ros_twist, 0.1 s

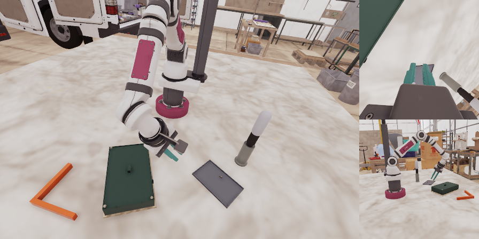R 359 109 846, -39 35 -85, -77 38 51, 14. Camera 697 155 1258, -78 -12 -62, -23 97 10

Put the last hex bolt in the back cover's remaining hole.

twist: {linear: {x: -0.016, y: 0.179, z: -0.024}, angular: {x: -0.71, y: -0.19, z: 0.03}}
gripper: {position: 0.014}
